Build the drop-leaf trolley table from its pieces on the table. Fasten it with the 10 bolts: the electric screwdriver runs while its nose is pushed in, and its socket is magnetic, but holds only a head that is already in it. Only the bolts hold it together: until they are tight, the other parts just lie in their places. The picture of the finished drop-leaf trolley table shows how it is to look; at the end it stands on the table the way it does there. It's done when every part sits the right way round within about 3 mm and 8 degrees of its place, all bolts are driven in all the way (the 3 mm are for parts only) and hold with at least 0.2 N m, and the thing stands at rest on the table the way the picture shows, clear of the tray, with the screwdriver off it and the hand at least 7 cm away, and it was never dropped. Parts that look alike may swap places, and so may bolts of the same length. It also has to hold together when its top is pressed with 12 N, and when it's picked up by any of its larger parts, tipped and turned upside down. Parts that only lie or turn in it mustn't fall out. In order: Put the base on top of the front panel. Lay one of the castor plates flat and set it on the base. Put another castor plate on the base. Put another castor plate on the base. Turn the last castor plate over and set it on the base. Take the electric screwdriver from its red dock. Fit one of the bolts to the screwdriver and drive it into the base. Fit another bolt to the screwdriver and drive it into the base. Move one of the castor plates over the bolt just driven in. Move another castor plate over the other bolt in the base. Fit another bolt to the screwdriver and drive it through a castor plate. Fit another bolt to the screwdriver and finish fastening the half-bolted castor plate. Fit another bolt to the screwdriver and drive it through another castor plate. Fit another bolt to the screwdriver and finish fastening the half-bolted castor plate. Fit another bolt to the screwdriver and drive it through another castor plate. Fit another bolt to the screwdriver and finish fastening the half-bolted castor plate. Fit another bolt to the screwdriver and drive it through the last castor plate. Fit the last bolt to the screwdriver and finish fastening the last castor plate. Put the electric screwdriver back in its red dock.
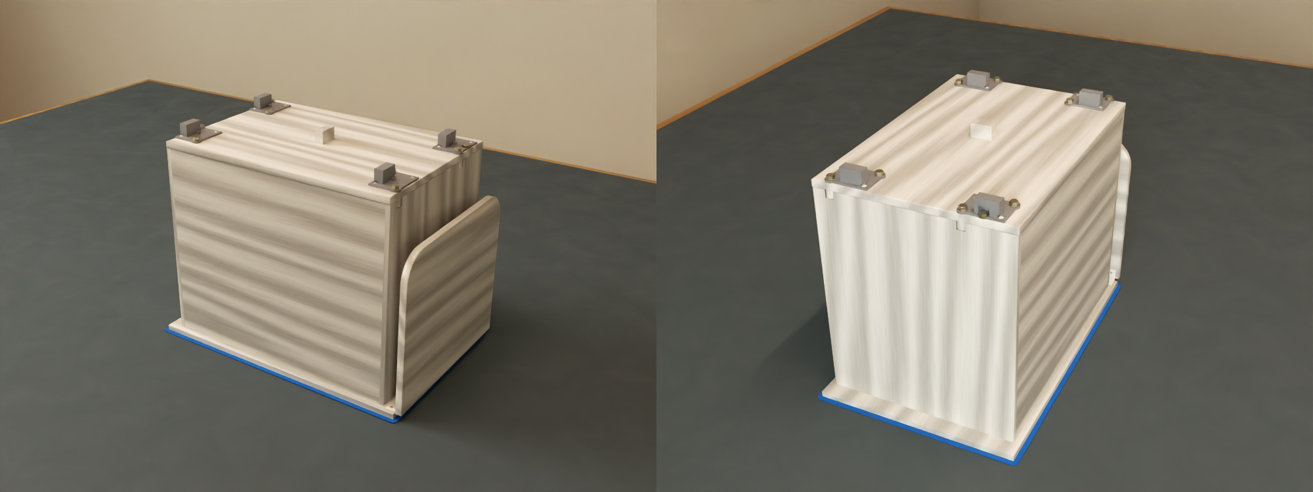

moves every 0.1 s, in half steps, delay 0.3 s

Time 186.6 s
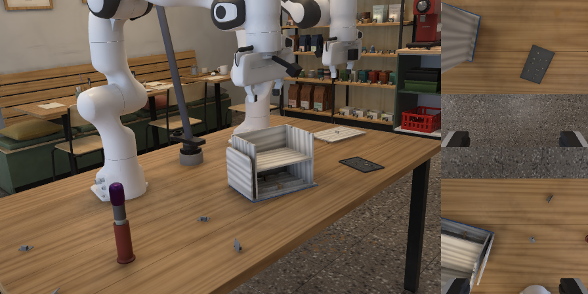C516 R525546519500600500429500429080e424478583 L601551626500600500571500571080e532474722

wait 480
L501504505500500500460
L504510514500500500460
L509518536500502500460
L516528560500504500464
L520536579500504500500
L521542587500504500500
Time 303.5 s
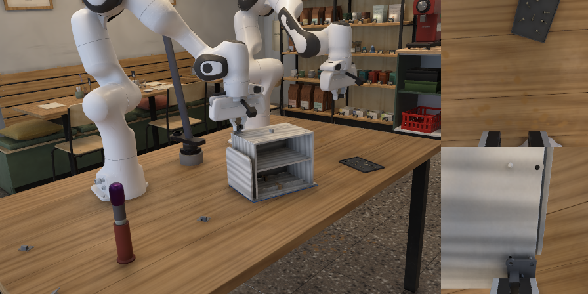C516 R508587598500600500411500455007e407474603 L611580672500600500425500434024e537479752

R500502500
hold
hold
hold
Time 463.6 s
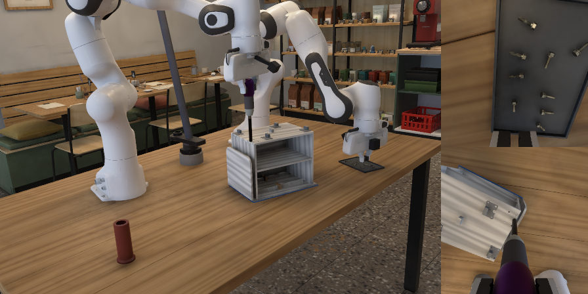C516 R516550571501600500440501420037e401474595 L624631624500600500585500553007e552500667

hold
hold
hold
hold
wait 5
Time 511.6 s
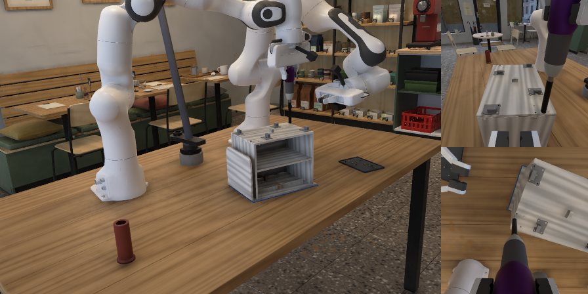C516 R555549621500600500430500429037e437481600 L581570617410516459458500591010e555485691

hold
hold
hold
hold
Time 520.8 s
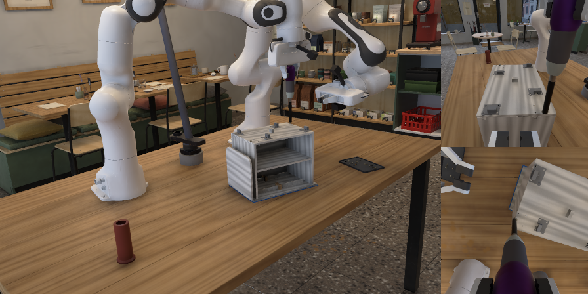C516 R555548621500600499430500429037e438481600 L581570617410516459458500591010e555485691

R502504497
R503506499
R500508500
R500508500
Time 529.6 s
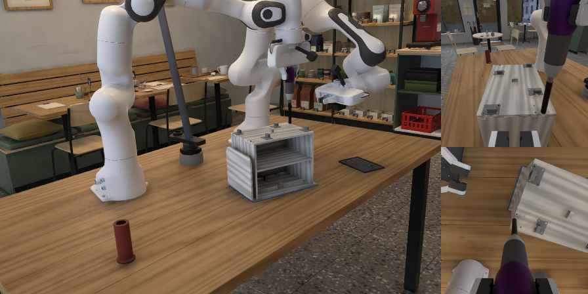C516 R555549621500600499430500429037e437481600 L581570617410516459458500591010e555485691

hold
hold
hold
hold
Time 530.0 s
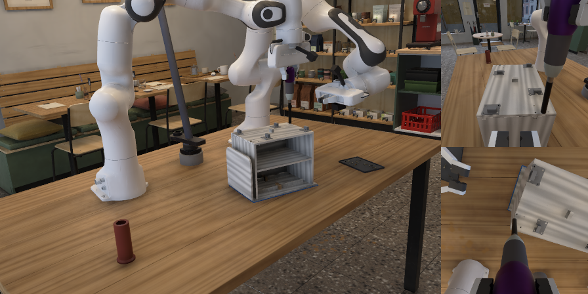C516 R555549621500600499430500429037e437481600 L581570617410516459458500591010e555485691

hold
hold
hold
hold
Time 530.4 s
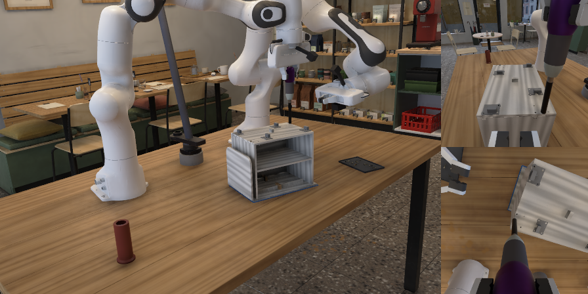C516 R555549621500600499430500429037e437481600 L581570617410516459458500591010e555485691

hold
hold
hold
hold
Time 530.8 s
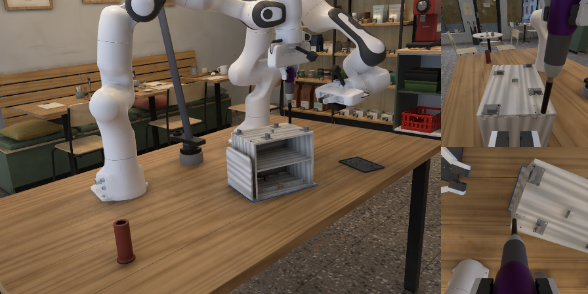C516 R555549621500600499430500429037e437481600 L581570617410516459458500591010e555485691

hold
hold
hold
hold
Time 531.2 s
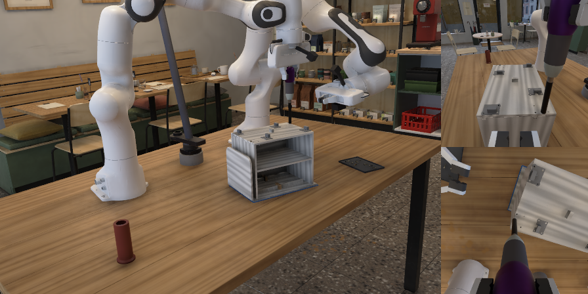C516 R555549621500600499430500429037e437481600 L581570617410516459458500591010e555485691

hold
hold
hold
hold
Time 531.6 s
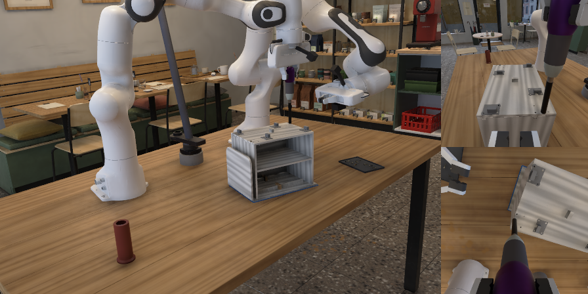C516 R555549621500600499430500429037e437481600 L581570617410516459458500591010e555485691

hold
hold
hold
hold
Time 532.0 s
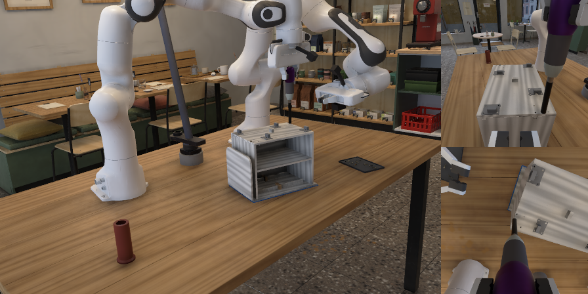C516 R555549621500600499430500429037e437481600 L581570617410516459458500591010e555485691

hold
hold
hold
hold
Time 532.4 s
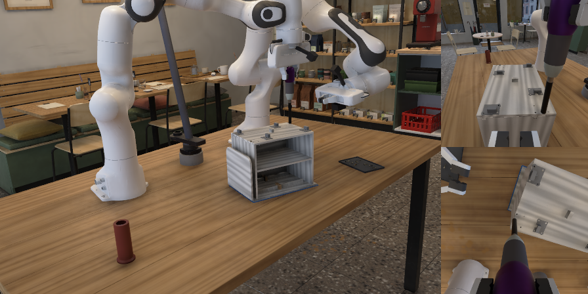C516 R555549621500600499430500429037e437481600 L581570617410516459458500591010e555485691

hold
hold
hold
hold
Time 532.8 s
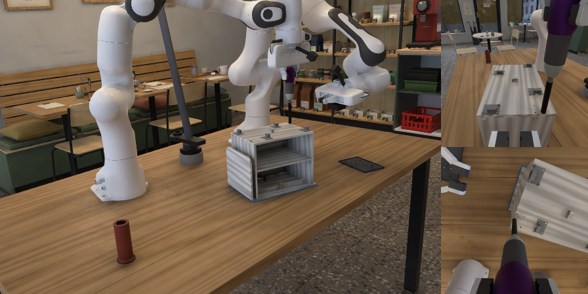C516 R555549621500600499430500429037e437481600 L581570617410516459458500591010e555485691

hold
hold
hold
hold
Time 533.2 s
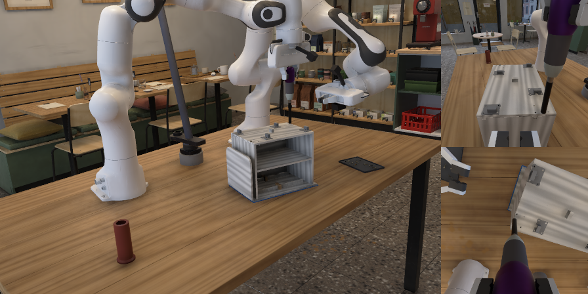C516 R555549621500600499430500429037e437481600 L581570617410516459458500591010e555485691

hold
hold
hold
hold
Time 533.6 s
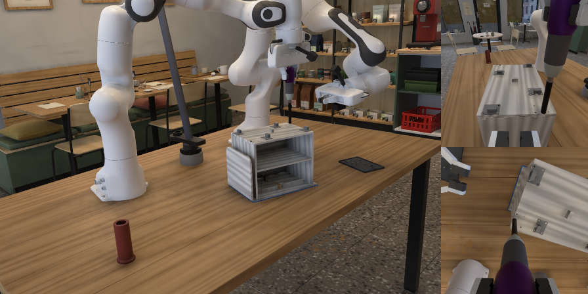C516 R555549621500600499430500429037e437481600 L581570617410516459458500591010e555485691

hold
hold
hold
hold
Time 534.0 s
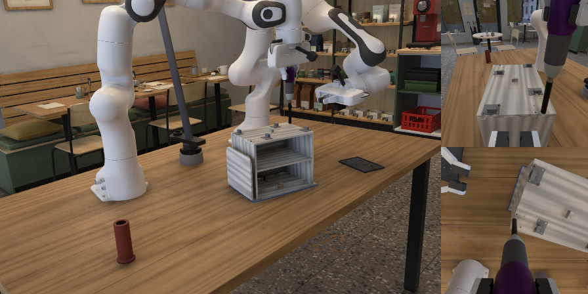C516 R555549621500600499430500429037e437481600 L581570617410516459458500591010e555485691

hold
hold
hold
hold
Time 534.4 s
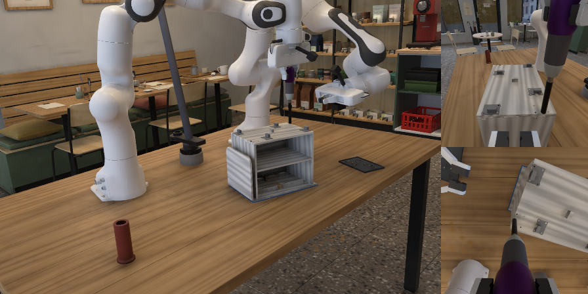C516 R555549621500600499430500429037e437481600 L581570617410516459458500591010e555485691

hold
hold
hold
hold
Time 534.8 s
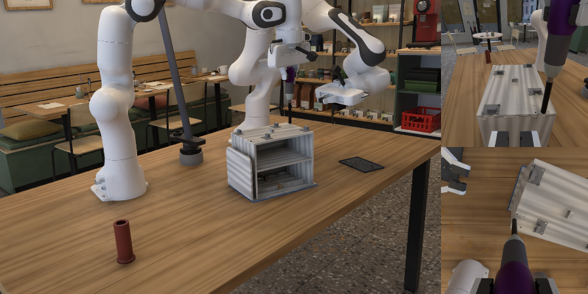C516 R555549621500600499430500429037e437481600 L581570617410516459458500591010e555485691

hold
hold
hold
hold
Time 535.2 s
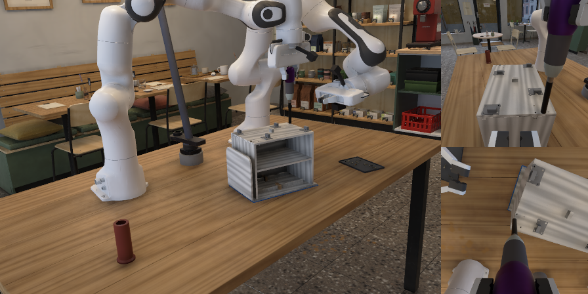C516 R555549621500600499430500429037e437481600 L581570617410516459458500591010e555485691

hold
hold
hold
hold
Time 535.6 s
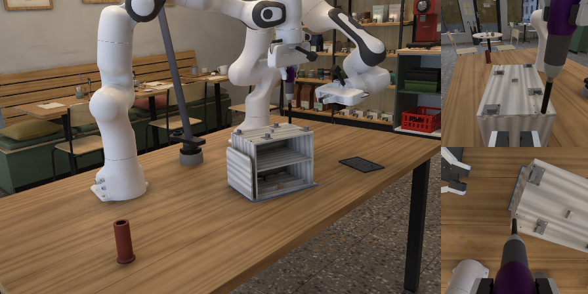C516 R555549621500600499430500429037e437481600 L581570617410516459458500591010e555485691

hold
hold
hold
hold
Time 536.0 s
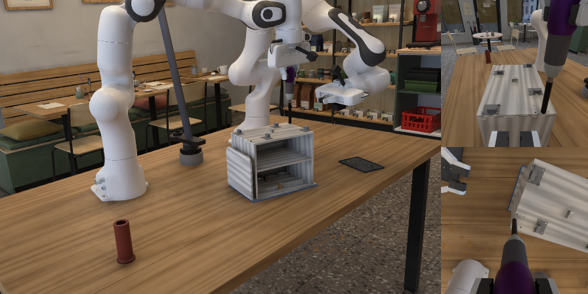C516 R555549621500600499430500429037e437481600 L581570617410516459458500591010e555485691

hold
hold
hold
hold
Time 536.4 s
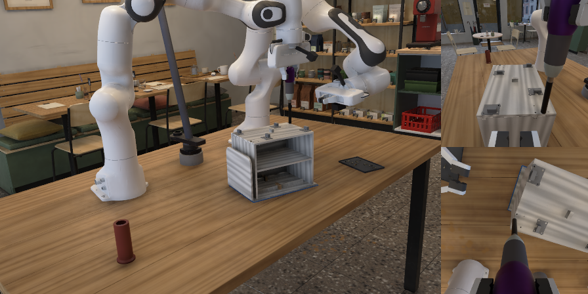C516 R555549621500600499430500429037e437481600 L581570617410516459458500591010e555485691

hold
hold
hold
hold
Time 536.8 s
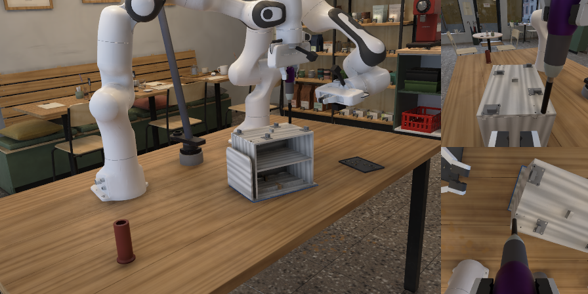C516 R555549621500600499430500429037e437481600 L581570617410516459458500591010e555485691

hold
hold
hold
hold
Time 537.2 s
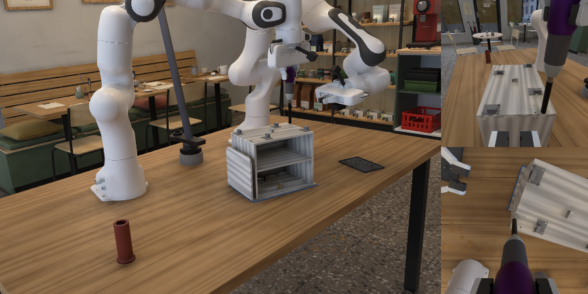C516 R555549621500600499430500429037e437481600 L581570617410516459458500591010e555485691

hold
hold
hold
hold
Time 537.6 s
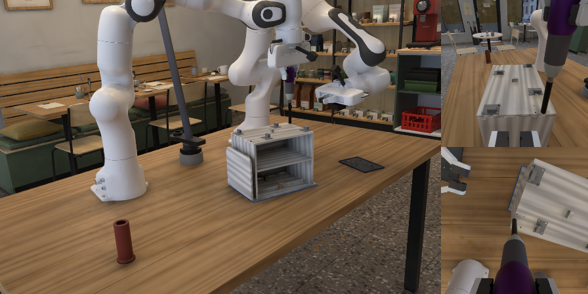C516 R555549621500600499430500429037e437481600 L581570617410516459458500591010e555485691

hold
hold
hold
hold
